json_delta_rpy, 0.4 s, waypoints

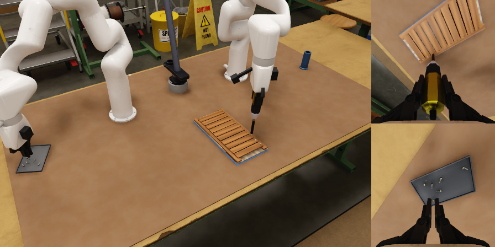R 178 -754 77, 0 2 -100, -66 75 1, 6. L 504 63 220, 0 1 -100, -87 50 0, 33. Camera 1213 -668 900, -67 39 -64, 51 86 -1

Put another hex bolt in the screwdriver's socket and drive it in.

{"right": {"position": {"x": 1.3, "y": -5.5, "z": -29.8}, "rotation": {"roll": -1.0, "pitch": -0.2, "yaw": -2.3}, "grip": 0.09}, "left": {"position": {"x": 0.0, "y": -0.3, "z": 1.1}, "rotation": {"roll": 0.0, "pitch": 0.1, "yaw": 0.0}, "grip": 0.00}}
